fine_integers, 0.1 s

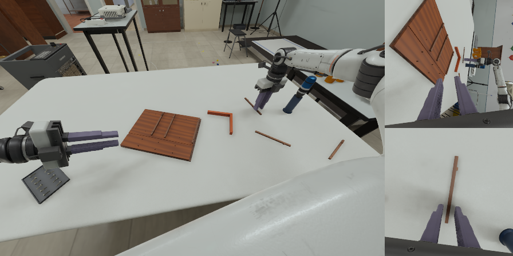R 524 -551 27, 0 0 -100, -3 -100 0, 26. L 462 134 142, 12 -91 -39, 23 -35 91, 26. Base. Head -20 50. Camera 142 -26 492, 60 -22 -77, -34 -94 0
52421,-55069,2737,31404,-402,39,2552,46215,13432,14166,19438,3103,-298,2602,0,0,0,-3480,8743

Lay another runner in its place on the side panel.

52421,-55069,2437,31405,-403,42,2552,46206,13417,14185,19445,3093,-310,2602,2,7,0,-3478,8744
